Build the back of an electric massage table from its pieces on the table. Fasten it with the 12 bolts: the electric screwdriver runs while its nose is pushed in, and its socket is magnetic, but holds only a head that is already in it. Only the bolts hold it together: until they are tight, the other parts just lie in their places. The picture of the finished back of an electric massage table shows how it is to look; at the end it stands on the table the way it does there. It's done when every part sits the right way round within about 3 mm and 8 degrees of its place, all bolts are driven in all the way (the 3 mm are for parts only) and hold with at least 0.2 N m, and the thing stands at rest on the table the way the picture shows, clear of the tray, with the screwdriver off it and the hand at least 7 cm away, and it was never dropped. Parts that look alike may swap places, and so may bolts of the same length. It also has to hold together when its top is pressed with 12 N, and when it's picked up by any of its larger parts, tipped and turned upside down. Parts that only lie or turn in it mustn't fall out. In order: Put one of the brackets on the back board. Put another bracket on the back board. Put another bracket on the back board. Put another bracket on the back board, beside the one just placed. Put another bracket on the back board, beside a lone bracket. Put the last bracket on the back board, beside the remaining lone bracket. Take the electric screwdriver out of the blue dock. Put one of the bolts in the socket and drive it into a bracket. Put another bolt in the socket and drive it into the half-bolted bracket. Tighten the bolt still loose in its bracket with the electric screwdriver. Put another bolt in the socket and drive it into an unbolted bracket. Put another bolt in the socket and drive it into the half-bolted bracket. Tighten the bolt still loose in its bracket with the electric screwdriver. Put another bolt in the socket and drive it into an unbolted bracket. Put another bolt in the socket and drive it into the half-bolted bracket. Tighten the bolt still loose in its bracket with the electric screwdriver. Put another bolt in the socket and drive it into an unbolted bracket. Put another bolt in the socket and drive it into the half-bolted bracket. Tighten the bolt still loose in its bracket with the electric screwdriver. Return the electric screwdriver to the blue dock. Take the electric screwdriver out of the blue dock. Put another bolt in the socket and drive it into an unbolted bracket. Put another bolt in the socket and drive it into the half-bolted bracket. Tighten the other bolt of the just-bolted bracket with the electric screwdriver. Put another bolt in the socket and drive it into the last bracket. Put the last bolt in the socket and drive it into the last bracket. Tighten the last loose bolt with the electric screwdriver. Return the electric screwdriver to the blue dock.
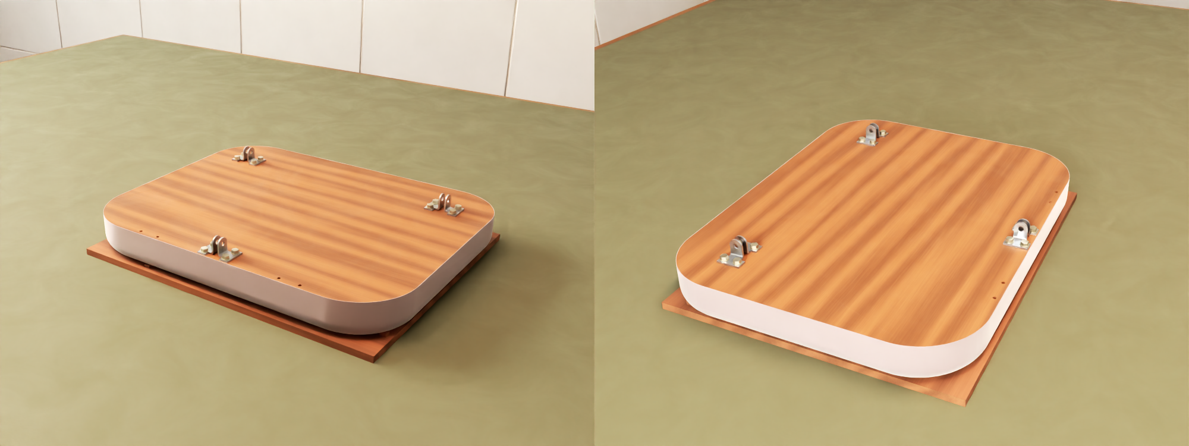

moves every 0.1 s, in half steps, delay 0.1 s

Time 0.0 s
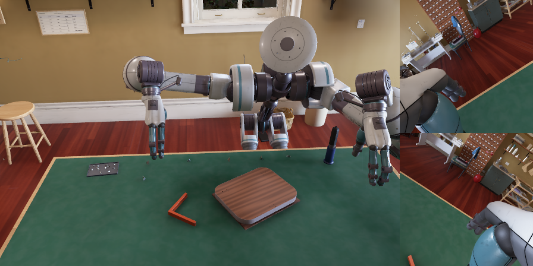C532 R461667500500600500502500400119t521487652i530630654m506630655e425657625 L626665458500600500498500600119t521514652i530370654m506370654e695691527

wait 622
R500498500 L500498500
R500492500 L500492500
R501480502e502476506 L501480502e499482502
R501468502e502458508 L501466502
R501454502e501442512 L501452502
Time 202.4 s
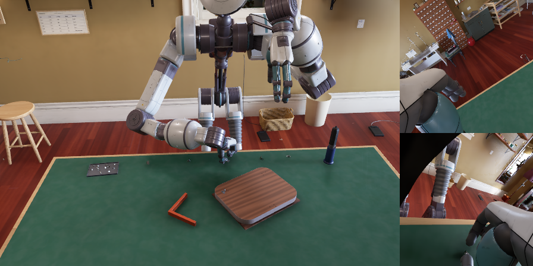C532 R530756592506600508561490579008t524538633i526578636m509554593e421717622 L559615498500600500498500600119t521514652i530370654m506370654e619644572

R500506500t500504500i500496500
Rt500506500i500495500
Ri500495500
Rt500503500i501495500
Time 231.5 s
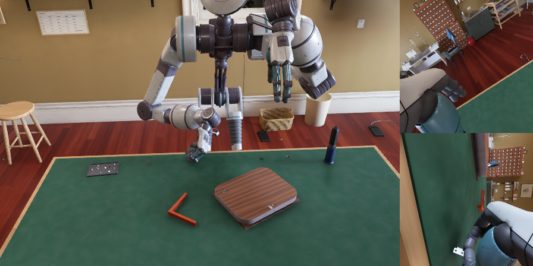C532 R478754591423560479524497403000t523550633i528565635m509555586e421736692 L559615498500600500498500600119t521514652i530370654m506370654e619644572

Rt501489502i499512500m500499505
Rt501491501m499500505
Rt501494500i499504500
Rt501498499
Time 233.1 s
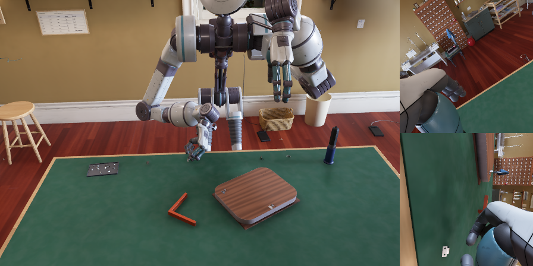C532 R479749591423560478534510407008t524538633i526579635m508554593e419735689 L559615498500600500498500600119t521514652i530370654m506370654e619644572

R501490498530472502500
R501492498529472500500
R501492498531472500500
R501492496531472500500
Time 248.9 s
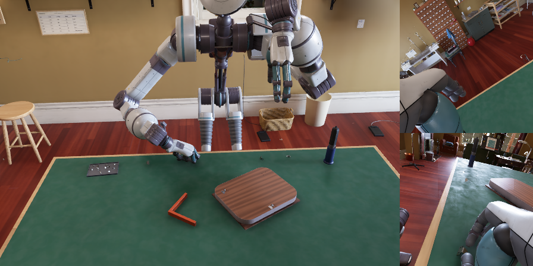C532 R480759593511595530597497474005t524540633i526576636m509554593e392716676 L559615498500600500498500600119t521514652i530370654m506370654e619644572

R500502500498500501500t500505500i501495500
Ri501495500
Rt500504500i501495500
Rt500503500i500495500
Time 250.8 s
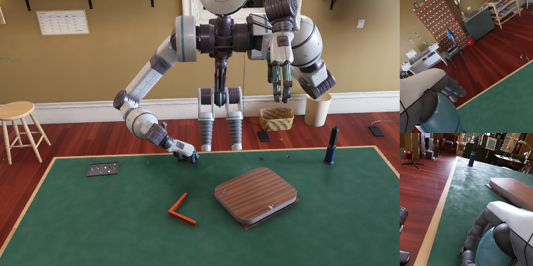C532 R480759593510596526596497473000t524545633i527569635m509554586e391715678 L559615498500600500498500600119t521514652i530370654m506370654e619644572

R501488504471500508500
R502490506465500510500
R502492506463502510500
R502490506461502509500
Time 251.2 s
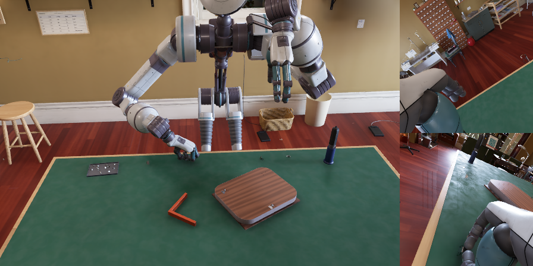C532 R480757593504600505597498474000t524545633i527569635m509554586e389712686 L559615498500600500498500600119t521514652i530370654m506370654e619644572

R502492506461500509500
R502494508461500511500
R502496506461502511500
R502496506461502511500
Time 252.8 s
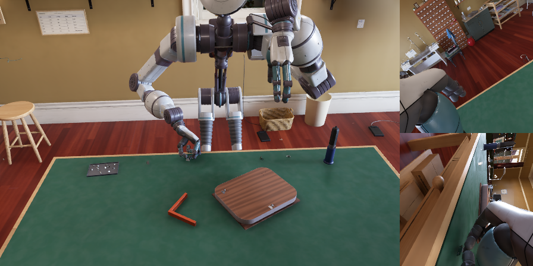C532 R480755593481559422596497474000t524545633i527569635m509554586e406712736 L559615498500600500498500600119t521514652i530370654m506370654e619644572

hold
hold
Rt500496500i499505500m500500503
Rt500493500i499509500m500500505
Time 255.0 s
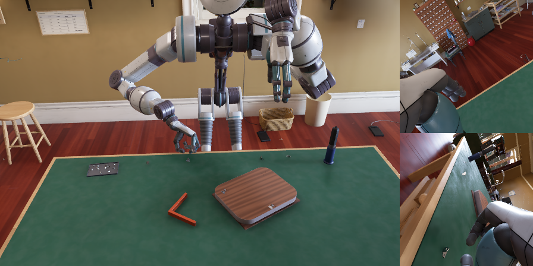C532 R478747592498584446597489479008t525537633i526578635m509554593e381698711 L559615498500600500498500600119t521514652i530370654m506370654e619644572

R492510492541494489500
R493512489541496491500
R495516491542498493500
R495518491542498495500
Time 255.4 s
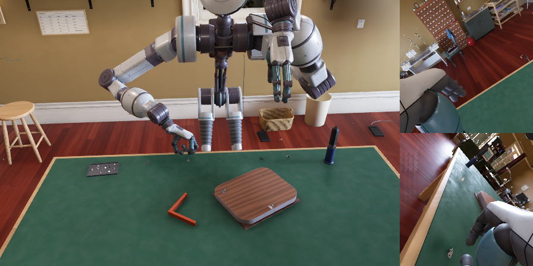C532 R477749592505596471597488478008t525537633i526578635m509554593e372690694 L559615498500600500498500600119t521514652i530370654m506370654e619644572

R498516492536500494500
R498514494530500496500
R501510498520500497500
R499504498510500499500
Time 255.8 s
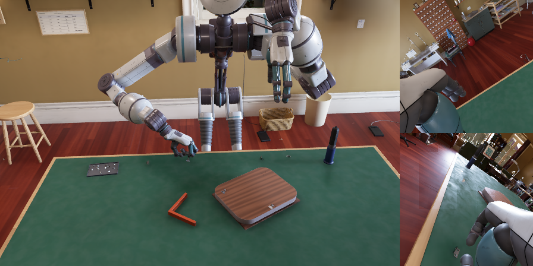C532 R477752592509599494597490476008t525537633i526578635m509554593e373692683 L559615498500600500498500600119t521514652i530370654m506370654e619644572

R500502500
R499500498502500499500
hold
hold
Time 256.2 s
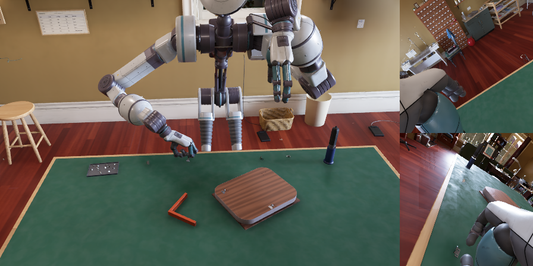C532 R477753591509600498597490476008t525537633i526578635m509554593e374693681 L559615498500600500498500600119t521514652i530370654m506370654e619644572

hold
Re436368418
hold
hold
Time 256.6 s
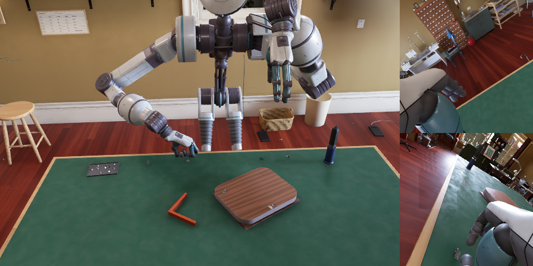C532 R478753591509600498597491476008t525537633i526578635m509554593e368681672 L559614498500600500498500600119t521514652i530370654m506370654e619644572

hold
hold
hold
hold
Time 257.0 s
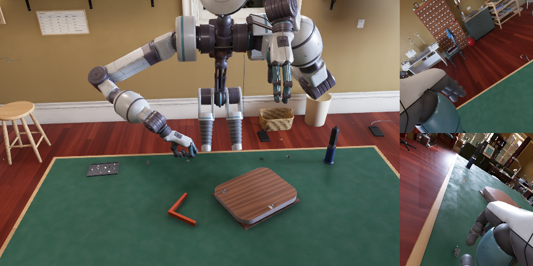C532 R477753591509600498596491476008t525537633i526578635m509554593e366677671 L559615498500600500498500600119t521514652i530370654m506370654e619644572

hold
hold
R500500500
hold
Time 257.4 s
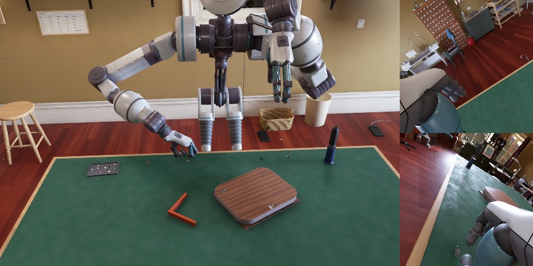C532 R477753591509600498596490476008t525537633i526578635m509554593e366677671 L559615498500600500498500600119t521514652i530370654m506370654e619644572

hold
hold
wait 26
R503502503
R506504507500502500500
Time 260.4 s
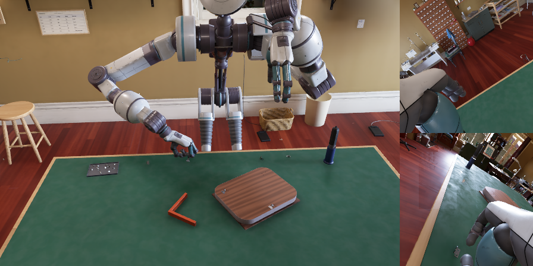C532 R477753592509600498596490476008t525537633i526578635m509554593e366677671 L559615498500600500498500600119t521514652i530370654m506370654e619644572

R509506510
R510508514500504500500
R512512513500504500500
R511516511500504500500
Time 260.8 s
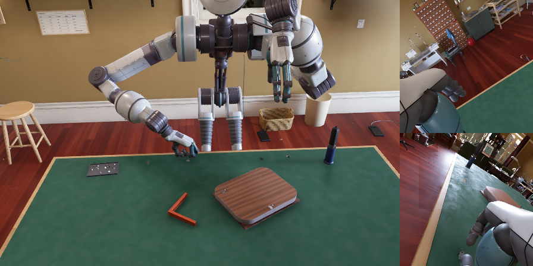C532 R479754594509600498596491474008t525537633i526578635m509554593e366678672 L559615498500600500498500600119t521514652i530370654m506370654e619644572

R506518507
R504516505
R501510502
R501506502t499502500i500498500
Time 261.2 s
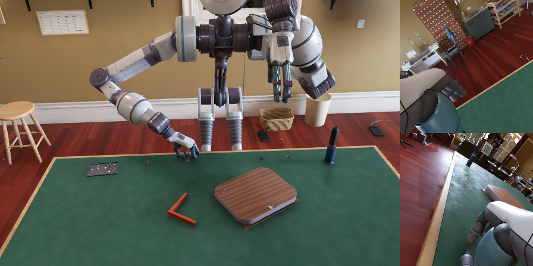C532 R480758595509600498596491472008t525537633i526578635m509554593e367680673 L559615498500600500498500600119t521514652i530370654m506370654e619644572

Rt500504500i501495500
Rt500504500
Rt500504500i501495500
Ri500495500
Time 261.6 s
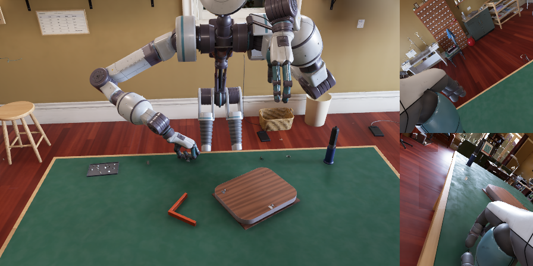C532 R480758595509600498596491472002t525541633i527574635m509554593e367680673 L559615498500600500498500600119t521514652i530370654m506370654e619644572

Rt500503500i500495500
Rt500503500i500495500
Rt500504500i501495500
Rt500499500i500499500
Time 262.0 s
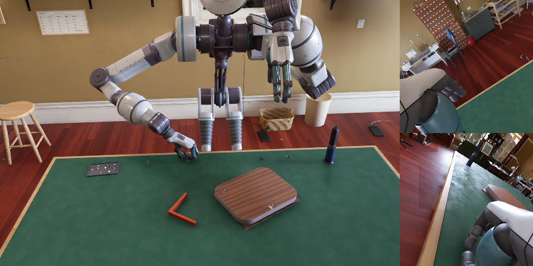C532 R480758595509600498596491472000t524544634i527568636m509554593e367680673 L559615498500600500498500600119t521514652i530370654m506370654e619644572

Rt500502498i500498498m500500498
Rt501504498i501496497m500499496
Ri501497498
Ri501496498m500500496
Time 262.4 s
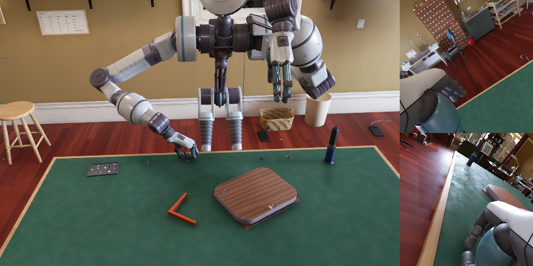C532 R480758595509600498596491472000t524544633i528568636m509553590e367680673 L559615498500600500498500600119t521514652i530370654m506370654e619644572

Rt500505498m500500496
Rm500500496
Rm500500496
Rm500500496
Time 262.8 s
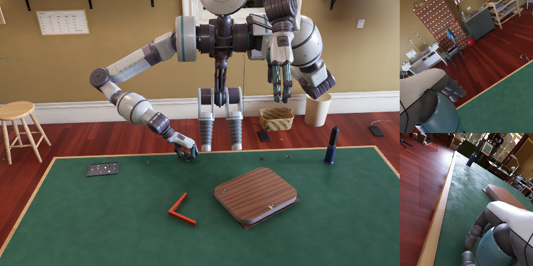C532 R480758595509600498596491472000t524544633i528568636m509553585e367680673 L559615498500600500498500600119t521514652i530370654m506370654e619644572

Rm500500496
Rm500500496
R500496500m500501497
R502490499500502500500
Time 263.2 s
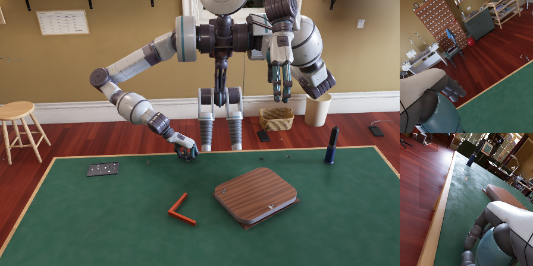C532 R480758595509600498596491472000t524544633i528568636m509554580e367680673 L559615498500600500498500600119t521514652i530370654m506370654e619644572

R509482493502504501500m500502499
R520472488504506501500
R534460480508510500500
R548452472510514499500
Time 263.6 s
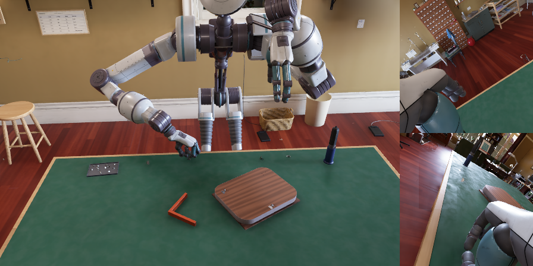C532 R483753594509600499595492469000t524544633i528568636m509556579e368681672 L559615498500600500498500600119t521514652i530370654m506370654e619644572

R563446464512516499500t501504498
R572442460515518500500
R574440459513520501500
R576438458511520501500
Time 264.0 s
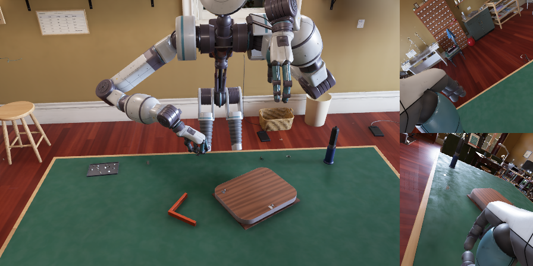C532 R497741586509599509589495456000t524544633i528568636m509556579e379696659 L559615498500600500498500600119t521514652i530370654m506370654e619644572

R576440460509518502500
R578444460509518502500
R582452457507520504500
R585462454504520505500
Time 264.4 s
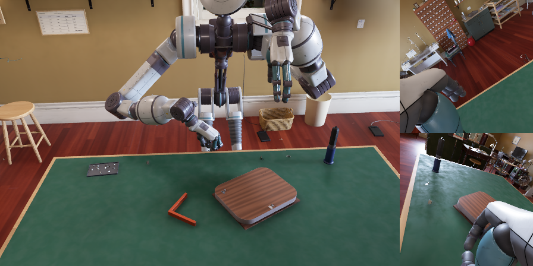C532 R511730579510599514584499445000t524544633i528568636m509556579e390705647 L559615498500600500498500600119t521514652i530370654m506370654e619644572

R587478453502520506500
R589494455499520504500
R590508457495520505500
R588522457493520506500
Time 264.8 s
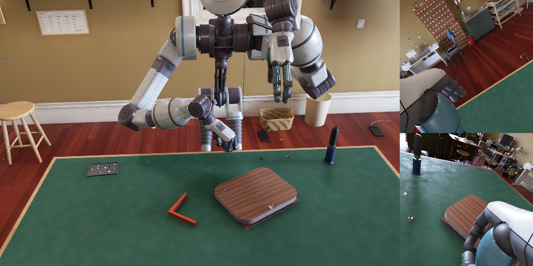C532 R531727568508599513574504433000t524544633i528568636m509556579e414716627 L559615498500600500498500600119t521514652i530370654m506370654e619644572

R586532458491522505500t501504498
R586538458486522504500
R586540460484520502500
R583540461482520503500
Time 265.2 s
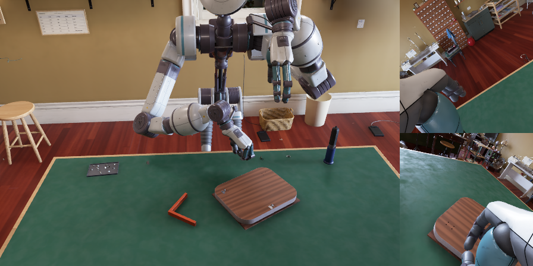C532 R547733560506600507564502423000t524544633i528568636m509556579e428722622 L559615498500600500498500600119t521514652i530370654m506370654e619644572

R573536465482518503500
R561530473482516501500
R542520480485510500500
R526514489489506499500
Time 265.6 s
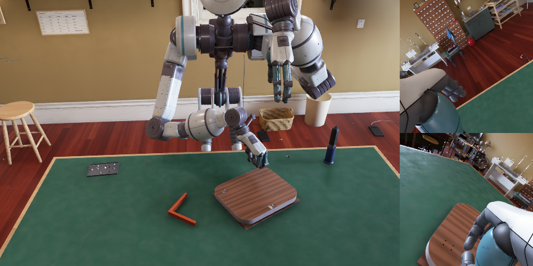C532 R562740552505600495554493416000t524544633i528568636m509556579e447728621 L559615498500600500498500600119t521514652i530370654m506370654e619644572

R511508493
hold
hold
hold
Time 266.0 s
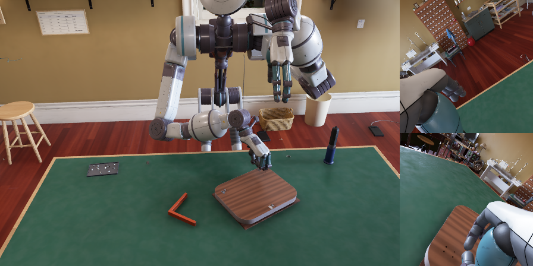C532 R563741551505600493553491415000t524544633i528568636m509556579e448729621 L559615498500600500498500600119t521514652i530370654m506370654e619644572

Re515514519
hold
hold
hold
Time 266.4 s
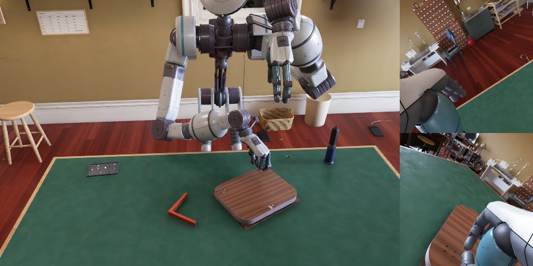C532 R563741551505600493553491416000t524544633i528568636m509556579e450731624 L559615498500600500498500600119t521514652i530370654m506370654e619644572

hold
hold
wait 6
Rt501504499
hold
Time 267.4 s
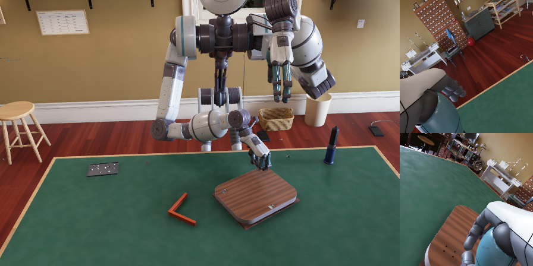C532 R563741551505600493553491416000t524544633i528568636m509556579e450731624 L559615498500600500498500600119t521514652i530370654m506370654e619644572

hold
Rt500504498
R502500501
R505500503
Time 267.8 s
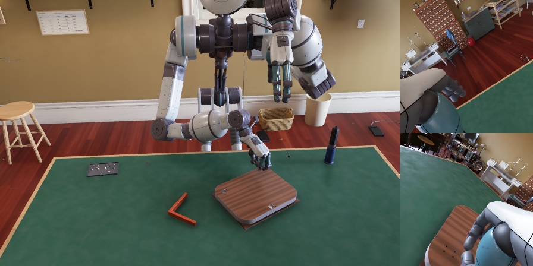C532 R563741551505600493553491416000t524544634i528568636m509556579e450731624 L559615498500600500498500600119t521514652i530370654m506370654e619644572

R511500503
R517502502
R519506503
R519510503
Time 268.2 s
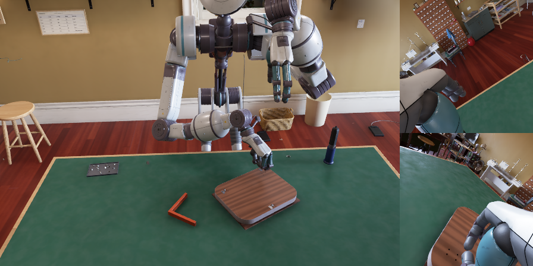C532 R567741552505600493553491416000t524544633i528568636m509556579e452731624 L559615498500600500498500600119t521514652i530370654m506370654e619644572

R515514502
R508518500
R504520501
R502520501
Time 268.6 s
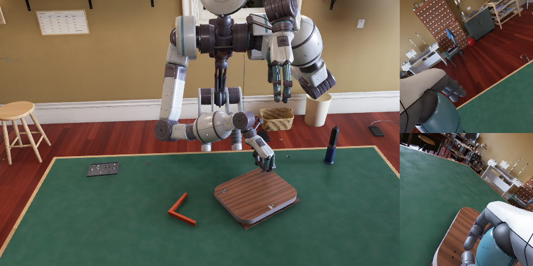C532 R569744552505600493553491416000t524544633i528568636m509556579e454732624 L559615498500600500498500600119t521514652i530370654m506370654e619644572

R501518502
R500516500
R500510500
R500506500
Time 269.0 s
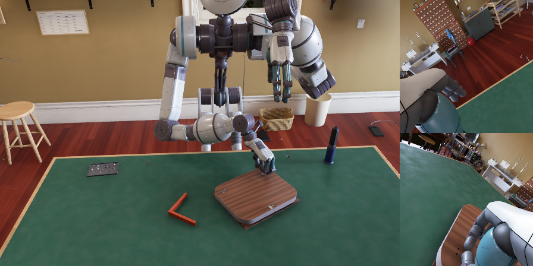C532 R569747552505600493553491416000t524544633i528568636m509556579e454733626 L559615498500600500498500600119t521514652i530370654m506370654e619644572

R500504500
hold
Rt500501499i500498499
Rt500499500i500501500
hold
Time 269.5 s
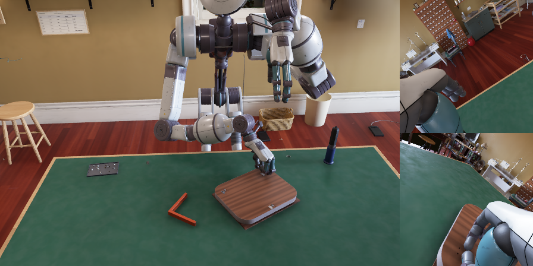C532 R569748552505600493553491416000t524544633i528568636m509556579e454733626 L559615498500600500498500600119t521514652i530370654m506370654e619644572

Rt500499500
Rt500498500i500502500
Rt500497500i500503500
Rt500494500i499507500m500499503
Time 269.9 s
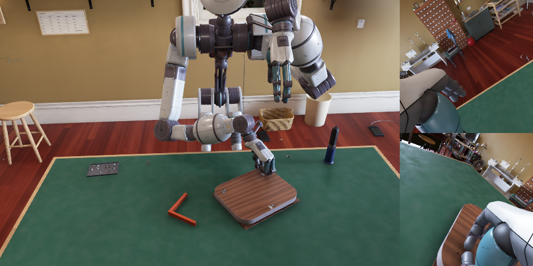C532 R569748552505600493553491416001t524542633i528570636m509556579e454733626 L559615498500600500498500600119t521514652i530370654m506370654e619644572

Ri498508500m500499507
Rt500497500i499506500m500500507
Rt501500500m500500508
Rt500501500m500500507
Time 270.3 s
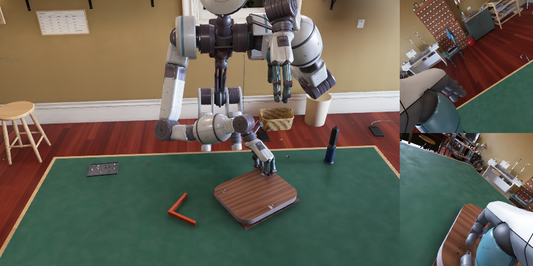C532 R569748552505600493553491416009t524537633i526578636m509555585e454733626 L559615498500600500498500600119t521514652i530370654m506370654e619644572

hold
Rm500500503
hold
R500496500
R498490501
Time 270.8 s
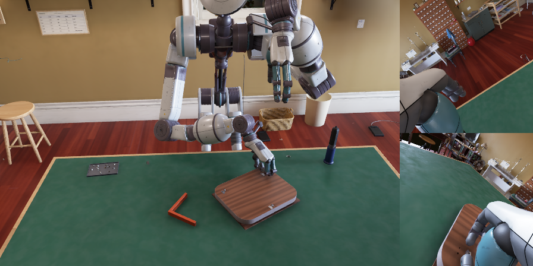C532 R569748552505600493553491416008t524538633i526579636m509555593e454733626 L559615498500600500498500600119t521514652i530370654m506370654e619644572

R494482500
R489476497
R482472497
R479474498
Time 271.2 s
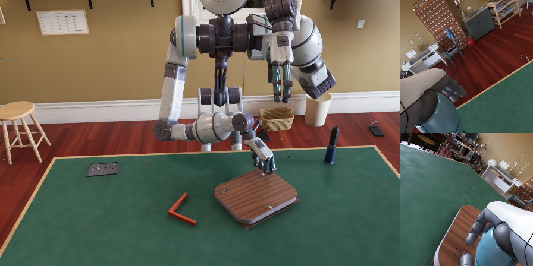C532 R568745552505600492553491416008t524538633i526579636m509555593e453732625 L559615498500600500498500600119t521514652i530370654m506370654e619644572

R481482497
R484490496
R491494498
hold
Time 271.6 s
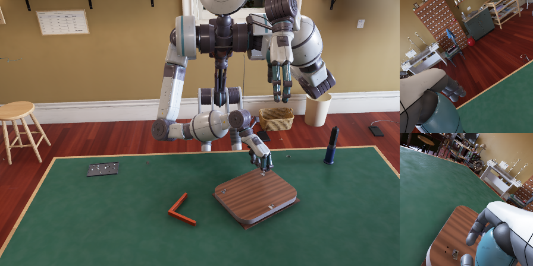C532 R564741551505600492553491416008t524538633i526579636m509555593e450731625 L559615498500600500498500600119t521514652i530370654m506370654e619644572

hold
hold
Re626578621
hold
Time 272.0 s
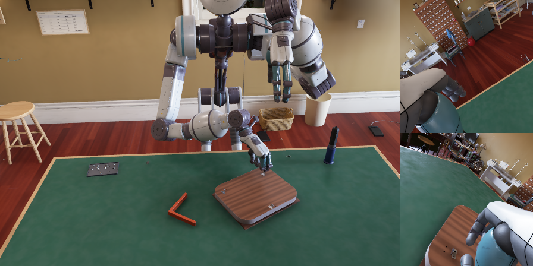C532 R563740551505600492553491416008t524538633i526579636m509555593e450731624 L559615498500600500498500600119t521514652i530370654m506370654e619644572

hold
hold
hold
hold
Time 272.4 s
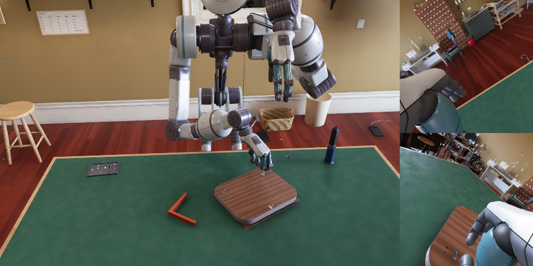C532 R564740552505600493553491416008t524538633i526579636m509555593e466741640 L559615498500600500498500600119t521514652i530370654m506370654e619644572

hold
hold
hold
hold
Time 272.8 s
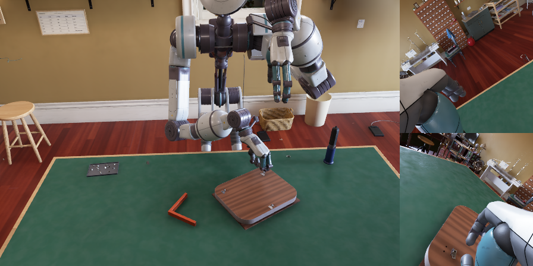C532 R564740551505600493553491416008t524538633i526579636m509555593e466741640 L559615498500600500498500600119t521514652i530370654m506370654e619644572

hold
hold
hold
hold
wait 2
